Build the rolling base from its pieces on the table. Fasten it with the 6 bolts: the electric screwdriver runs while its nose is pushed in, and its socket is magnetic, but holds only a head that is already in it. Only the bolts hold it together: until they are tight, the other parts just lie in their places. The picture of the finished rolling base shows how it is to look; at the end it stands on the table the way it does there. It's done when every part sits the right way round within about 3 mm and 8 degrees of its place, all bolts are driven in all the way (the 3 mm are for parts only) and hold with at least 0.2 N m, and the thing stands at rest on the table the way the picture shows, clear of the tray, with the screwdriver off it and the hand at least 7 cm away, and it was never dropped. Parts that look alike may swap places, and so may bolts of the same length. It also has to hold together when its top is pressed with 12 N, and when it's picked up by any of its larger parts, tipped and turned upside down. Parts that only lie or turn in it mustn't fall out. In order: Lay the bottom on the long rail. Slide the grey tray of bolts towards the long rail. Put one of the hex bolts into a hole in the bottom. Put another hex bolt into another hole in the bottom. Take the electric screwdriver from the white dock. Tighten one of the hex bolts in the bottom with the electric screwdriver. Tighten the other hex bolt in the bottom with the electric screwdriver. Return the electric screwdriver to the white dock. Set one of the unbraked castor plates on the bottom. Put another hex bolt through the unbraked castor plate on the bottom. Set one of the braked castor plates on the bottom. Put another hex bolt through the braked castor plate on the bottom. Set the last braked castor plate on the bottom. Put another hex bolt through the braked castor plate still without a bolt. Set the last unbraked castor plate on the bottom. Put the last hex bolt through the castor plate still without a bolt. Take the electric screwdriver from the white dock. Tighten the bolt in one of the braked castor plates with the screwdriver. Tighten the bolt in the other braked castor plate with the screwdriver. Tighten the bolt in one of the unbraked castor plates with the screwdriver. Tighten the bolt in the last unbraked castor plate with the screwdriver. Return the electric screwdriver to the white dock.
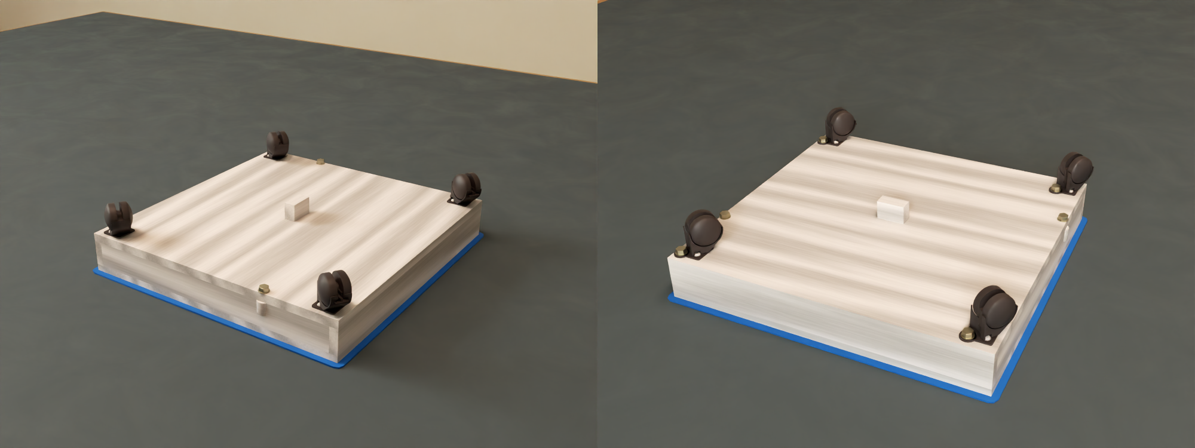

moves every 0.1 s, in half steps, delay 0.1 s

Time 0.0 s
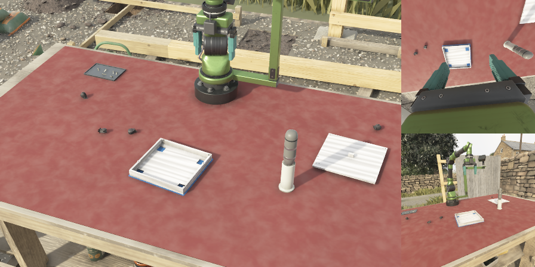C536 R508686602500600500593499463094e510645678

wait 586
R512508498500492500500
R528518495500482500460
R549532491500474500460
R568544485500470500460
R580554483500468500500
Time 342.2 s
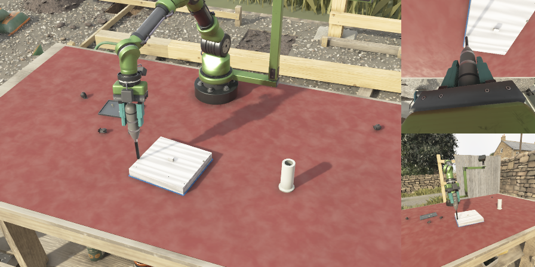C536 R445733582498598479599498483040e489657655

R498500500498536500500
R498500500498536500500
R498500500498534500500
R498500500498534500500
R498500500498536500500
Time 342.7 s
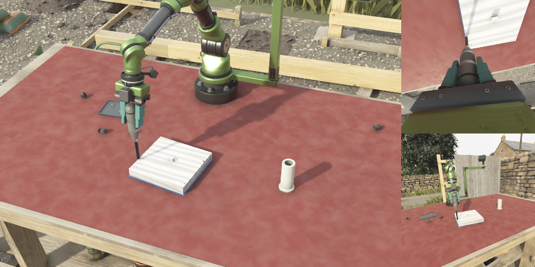C536 R444733582492598481587498451040e492656655

R498500502498536500500
R500500500498534500500
R500500500498524500500
hold
hold
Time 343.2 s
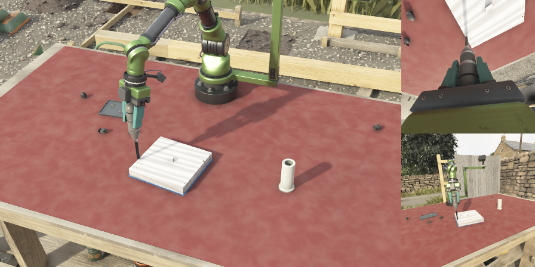C536 R444733583486598484568498426040e495656653

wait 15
R500502498
R500506498
R500510498
R500510500
R500510500
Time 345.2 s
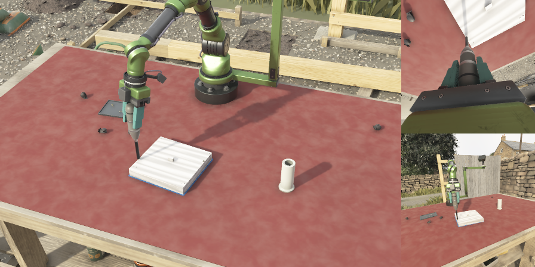C536 R444733583486598484567498426040e495656653

R500512500
R500512498500500500500
R500512498
R500514500
hold
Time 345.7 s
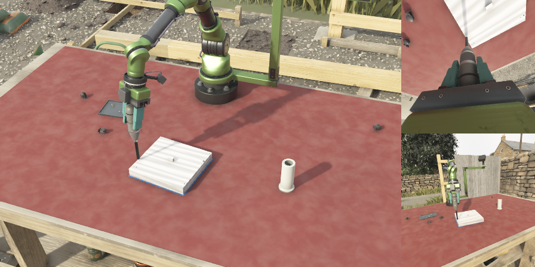C536 R444734582486598484567498426040e495657653

R500516500
hold
hold
hold
hold
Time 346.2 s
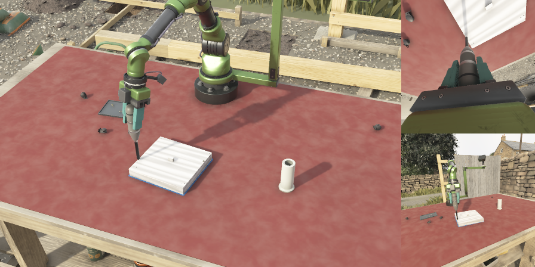C536 R444734582486598484567498426040e495657653

hold
hold
hold
hold
hold
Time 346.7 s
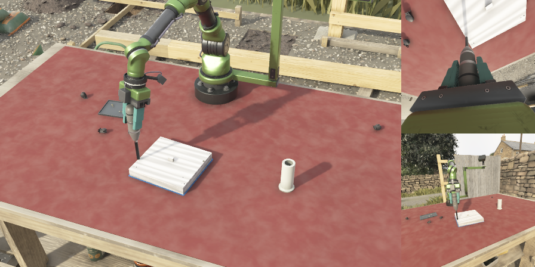C536 R444734582486598484567498426040e495657653

hold
hold
R500514500
hold
R500516500
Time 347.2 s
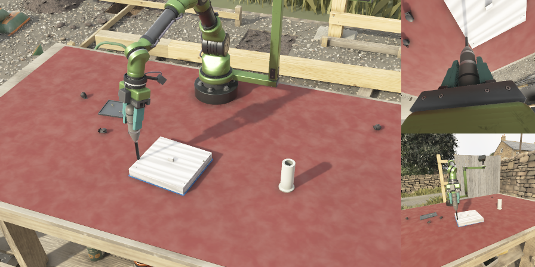C536 R444734582486598484567498426040e495657653

hold
hold
hold
hold
hold
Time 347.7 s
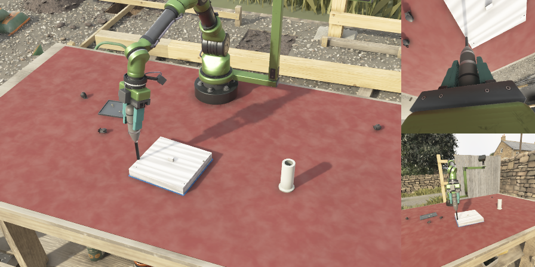C536 R444735582486598484568498426040e495657653

hold
hold
R500516500
hold
hold
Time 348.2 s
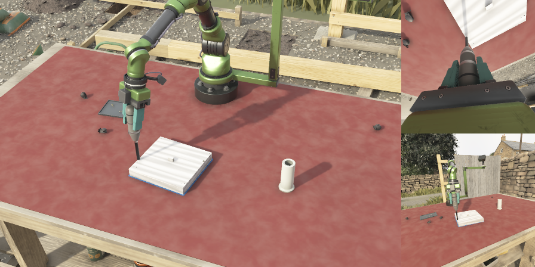C536 R444735582486598484568498426040e495657653

hold
hold
hold
hold
hold
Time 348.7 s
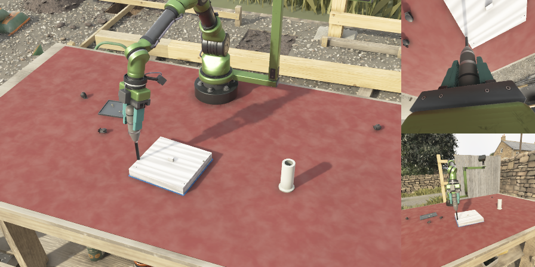C536 R444735582486598484568498426040e495657653

hold
R500516500
hold
hold
hold
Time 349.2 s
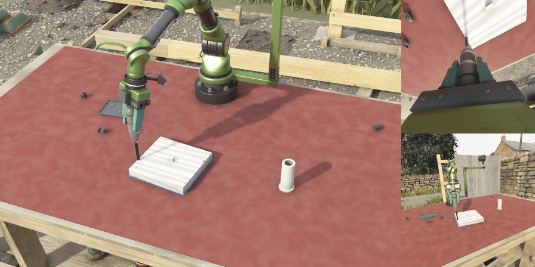C536 R444735582486598484568498426040e495657652

hold
hold
R500516502
hold
hold
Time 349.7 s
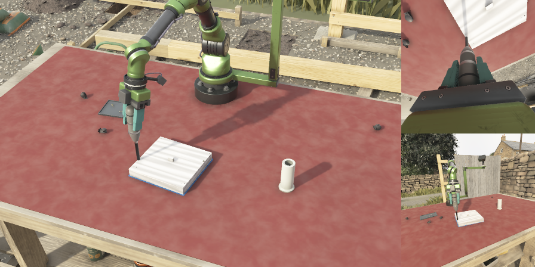C536 R444735582486598484568498426040e495657653

R500516500
hold
hold
R500518500
hold
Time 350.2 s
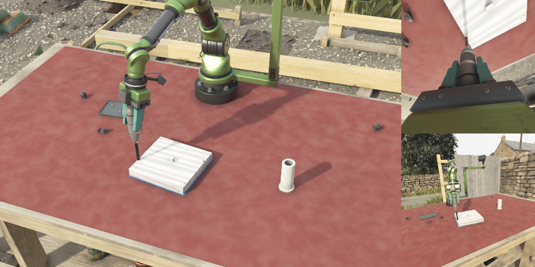C536 R444735582486598484568498426040e495657653

hold
hold
R500516502
hold
hold
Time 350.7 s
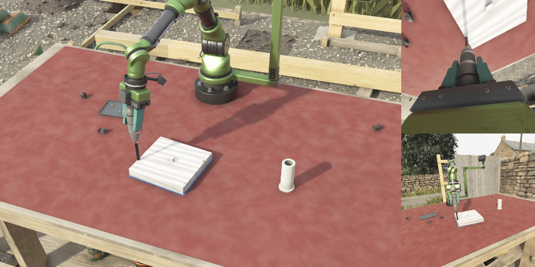C536 R444735582486598484568498426040e495657653

R500516500
hold
hold
hold
Re490502500
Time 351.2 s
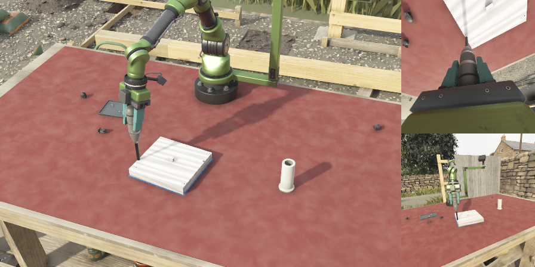C536 R444735582486598484568498426040e495657653

hold
hold
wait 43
R500508502
R500496502
R500478500
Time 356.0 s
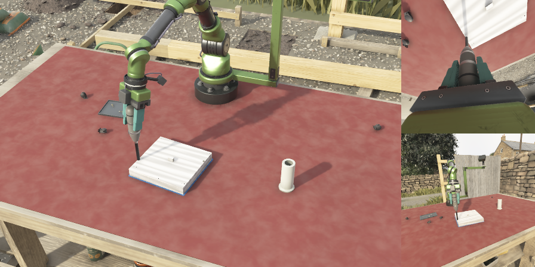C536 R444735582486598484568498426040e494657653

R504464499
R521442492500492500500
R543438482500484500500
R567450469500480500500
R583466464500478500500
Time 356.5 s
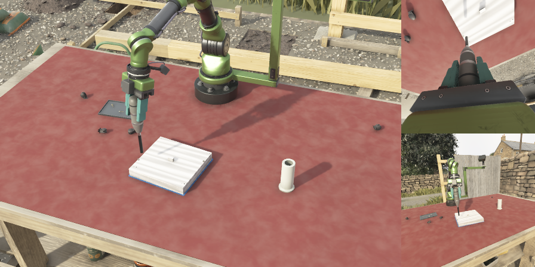C536 R449724580487598483572498431040e496655656

R594476462500476500500
R597480463500478500500
R597482465500478500500
R598482467500478500500
R598484467500478500500
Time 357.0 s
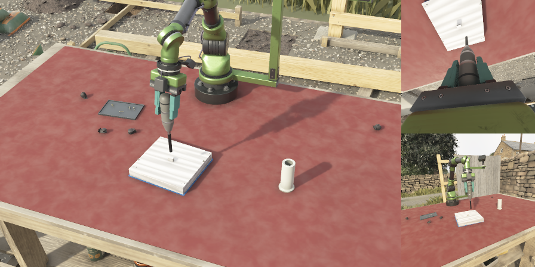C536 R475717570491598481585498448040e503654655

R598486471500480500500
R597484473498480500500
R599484475498478500500
R599484477500478500500
R599486477500478500500
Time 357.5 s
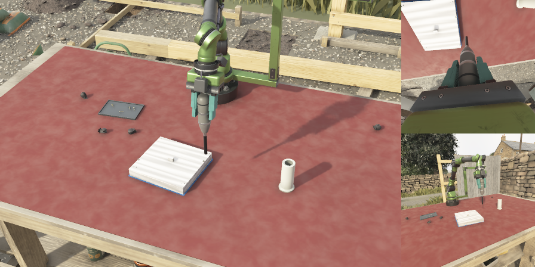C536 R505713561494598479595499468040e511656650

R600486479500478500500
R601486483500478500500
R603486484500478500500
R603486486500478500500
R604488488498478500500
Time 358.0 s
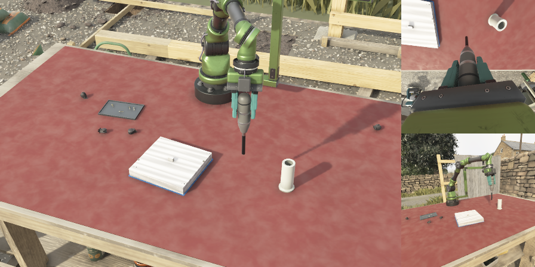C536 R530710556498598479599499487040e518661644

R602492491498476500500
R599500493500476500500
R589508495500478500500
R559518499500482500500
R529520501500488498500
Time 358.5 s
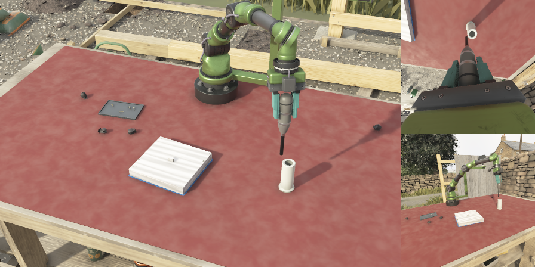C536 R558710554502598479600500509040e530670637

R510512500
R502502500
R498498500500500500500
hold
hold
hold
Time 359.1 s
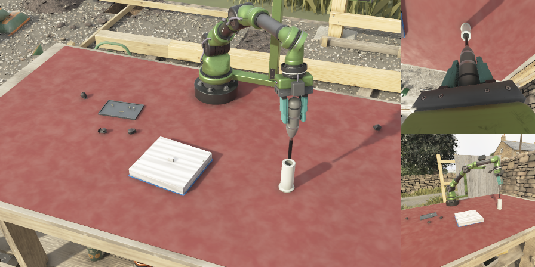C536 R561713554504598479599499514040e531671636

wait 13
R500502500
R500508498
R500518498
R500530500
R500542500
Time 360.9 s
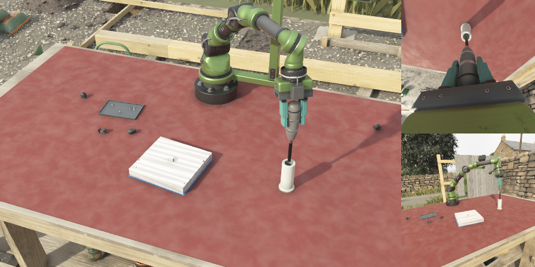C536 R561716553504598479599499514040e531671637

R500552500
R500554500
R500554500
R500550500
R500544502
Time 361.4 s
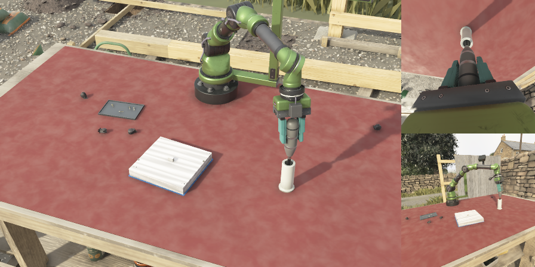C536 R561731553504598479599499514040e529670637

R498534502
R498524500
R500516500
R500512500
hold
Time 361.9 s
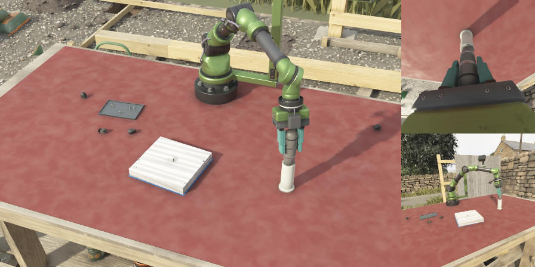C536 R561739553504598479599499514040e529671636

R498500500500500502500
hold
hold
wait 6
R500500500500500500520
hold
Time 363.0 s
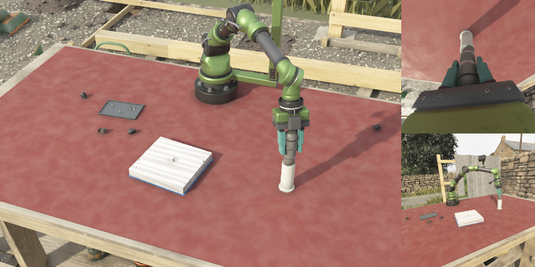C536 R561740553504598479599499514040e529671636

hold
R500500500
hold
hold
R500490500
R500456500
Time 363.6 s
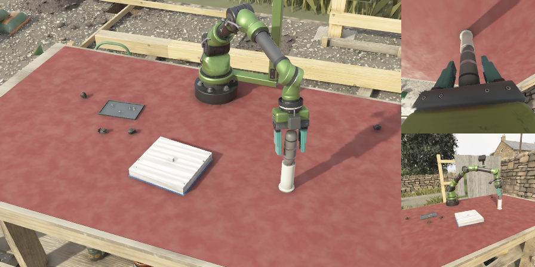C536 R561740553504598479599499514060e529671636

R500426500
R500422502
R500430502
R500438500
R500448500
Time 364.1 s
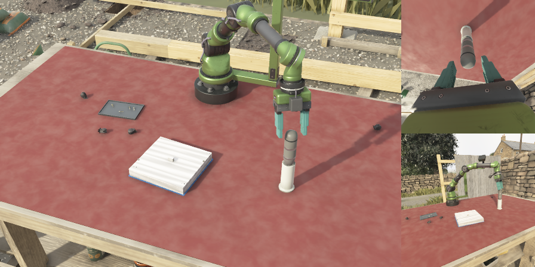C536 R561723553504598479599499514060e530670637

R500458500
R500468500
R500484500
R500496500
hold
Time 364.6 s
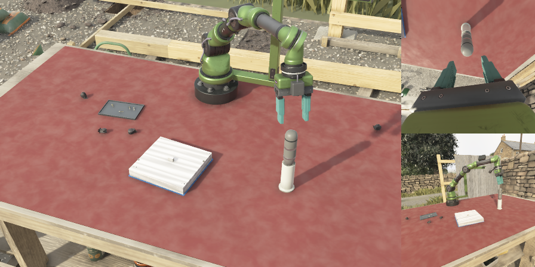C536 R561712553504598479599499514060e531671636

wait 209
R503502506502504502500
R507504517507512503500
R517512537513520502473
R528520560516528501500
R537526576518532501500
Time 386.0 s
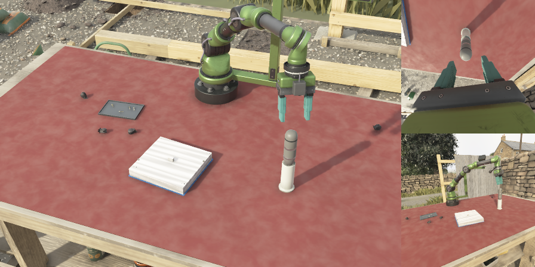C536 R563714558501599484600500506060e533671637

R546530583520534498500
R553532584520534496500
R554532581520532496500
R558532579520532496500
R561534576519532494500
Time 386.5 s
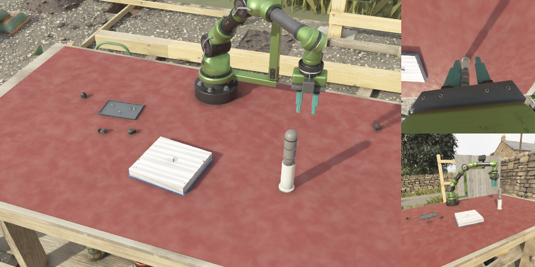C536 R576722580501600502597499474033e537665645

R565534573519532492500
R570534570519532490500e507500505
R572536566517532491500
R571538562516532489500e504504497
R575538561516530489500
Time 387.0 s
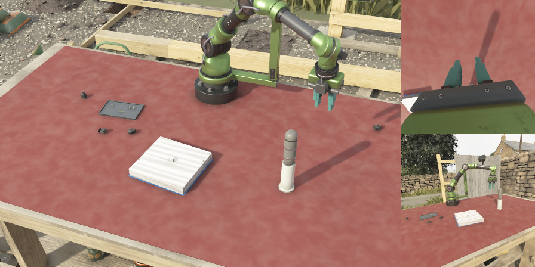C536 R595732599511598517584500446033e540664649

R576538555514532487500e507508497
R581538552512532486500e506510491
R580540548512532486500
R582544545512530486500e513520485
R583544539512530486500
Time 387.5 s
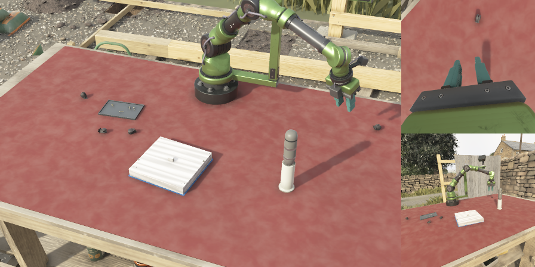C536 R619744616531592524562500422033e544668646

R582546533509530484500e517528481
R582548533507530484500
R576552526507528484500e521536480
R571556521505526485500
R557550511504522487500e518540478
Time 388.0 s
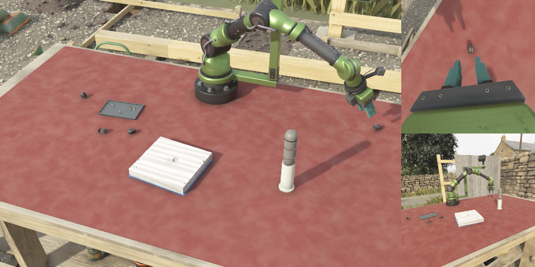C536 R640756625548585522541501409033e549675642

R536538507502514491500
R518522499501508494500
hold
R502502500
hold
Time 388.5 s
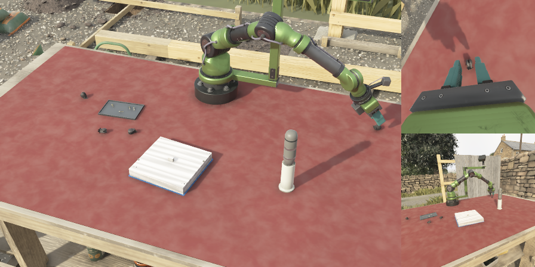C536 R649765627556581518529501404033e552682639

hold
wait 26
R502508500498500500494
R509522502498500502500e509516496
R513530504499502504500e515524493
R513528506497502505500
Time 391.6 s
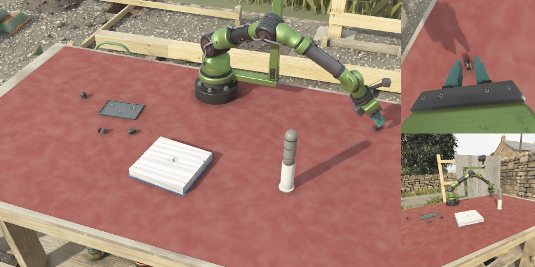C536 R650767627556581517529500404027e553684639

R511522506e515516501
R507520503498500502500
R504514501498502502500e506512497
hold
hold
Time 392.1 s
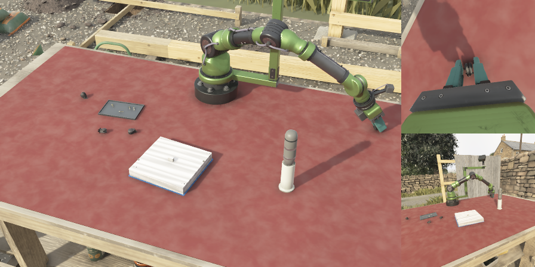C536 R652773628553583515528499404027e557688639

hold
R500500500500500500473
hold
hold
hold
hold
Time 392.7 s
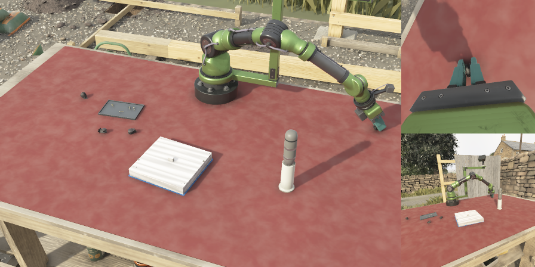C536 R652773628553584514528499404016e557688639

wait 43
R500496500
R500488500
R491470494500486500500
R475454486502466500500
R451456477502448500500
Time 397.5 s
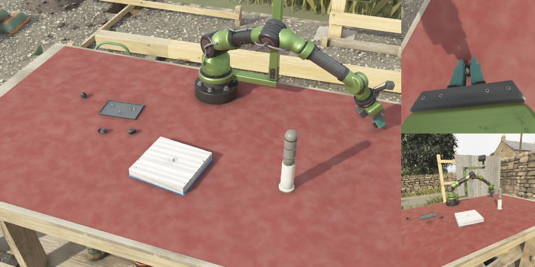C536 R651769627552584519535499406016e555687638

R425474470502436500500e457526455
R410488464502432500500
R405494461502430500500
R403500461502430500500
R401504460502432500500
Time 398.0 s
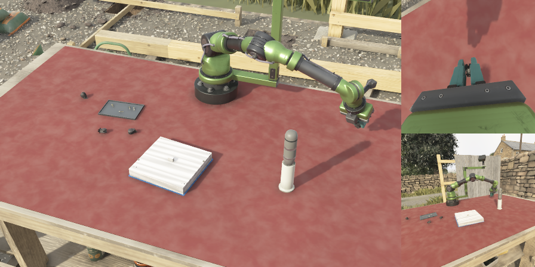C536 R629763618532583546583499444016e546693628

R399504460502434502500
R397502463502434502500
R397502463502432502500
R397502461502432502500
R397502461500432502500
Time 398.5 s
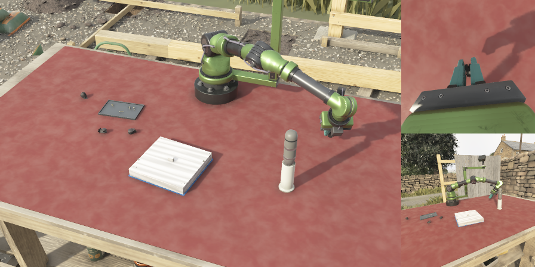C536 R600763607499582557600499504016e545700626

R395502461500430502500
R393504461500430502500
R393508463501428504500
R400514464501428504500e473472499
R406520467501428504500
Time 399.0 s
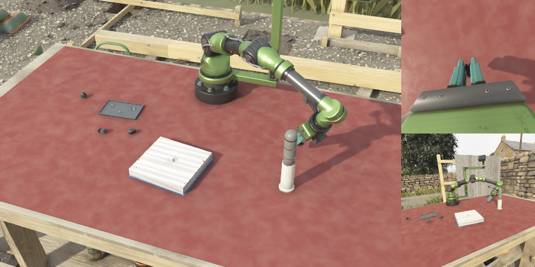C536 R572765597463581545577499564016e543697625

R428526475500440502500
R461528485500460502500
R485522495500478502500
R496510499
hold
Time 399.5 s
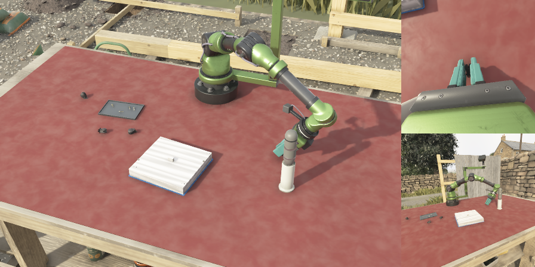C536 R559771592447580527545500589016e537692625

hold
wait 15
R500504500
R500510500
R500512500
R498510500
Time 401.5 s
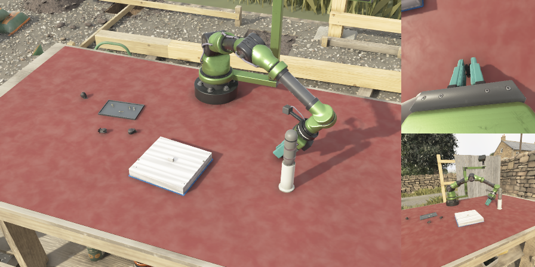C536 R559772592447580527545500589016e538693625

hold
R500502500
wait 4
R500502500500500500515
R500502500500500500510
hold
hold
hold
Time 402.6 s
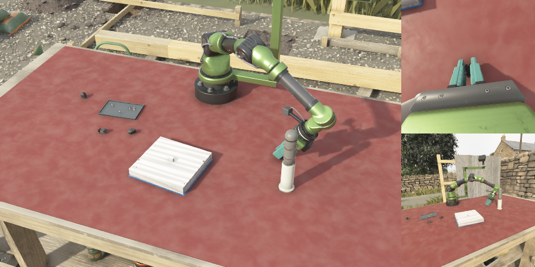C536 R559773592447580527545500589020e538693625

hold
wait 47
R502496500
R504488499500500500507
R507478497498500498500
R511468494497500494500
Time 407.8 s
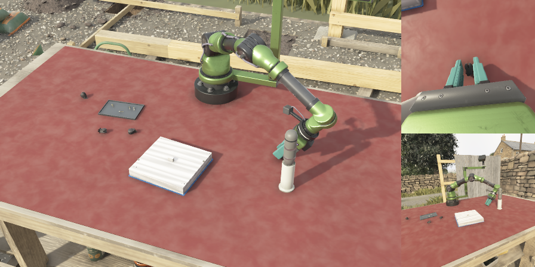C536 R559772592447581527545500589026e538693625

R507472495490500478500
R499484496477500452500e389426505
R496490501470500437500
R500490502469500435500
R502492502476502448500
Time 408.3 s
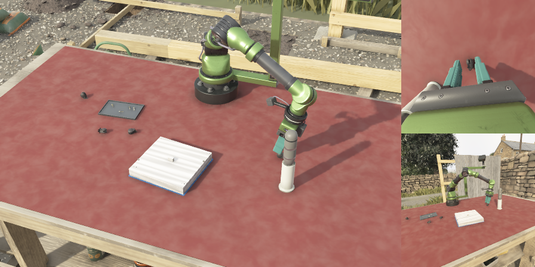C536 R560766591481598509545500589033e518679628

R500494502483502465500
R500498500492500479500
hold
R500500500500500498500
R500500500
